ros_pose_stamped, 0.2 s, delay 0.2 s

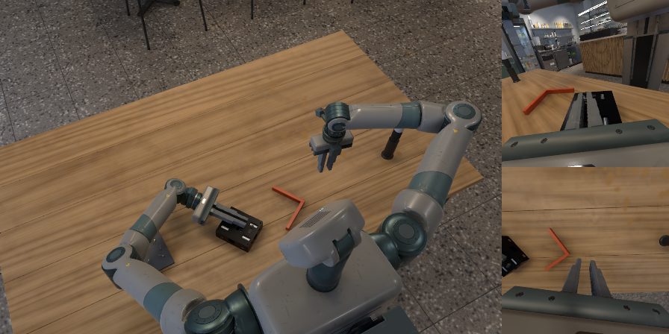R 473 -330 176, 0 0 -100, -17 -98 0, 21. L 461 -13 63, -70 -67 -23, -69 72 -1, 8. Base. Camera -162 278 1403, 50 -26 -83, -45 -90 1
right_pose: {position: {x: 0.4732, y: -0.3295, z: 0.1765}, orientation: {x: 0.996, y: -0.087, z: -0.001, w: 0.001}}
right_gripper: {position: 0.0212}
left_pose: {position: {x: 0.4607, y: -0.0125, z: 0.0625}, orientation: {x: 0.289, y: -0.729, z: 0.233, w: 0.575}}
left_gripper: {position: 0.0082}
base: {forward: 0.0000, left: 0.0000, turn_left: 0.000}

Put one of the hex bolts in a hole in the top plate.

right_pose: {position: {x: 0.4733, y: -0.3295, z: 0.1765}, orientation: {x: 0.996, y: -0.087, z: -0.001, w: 0.001}}
left_pose: {position: {x: 0.4607, y: -0.0127, z: 0.0626}, orientation: {x: 0.289, y: -0.729, z: 0.233, w: 0.575}}
left_gripper: {position: 0.0232}
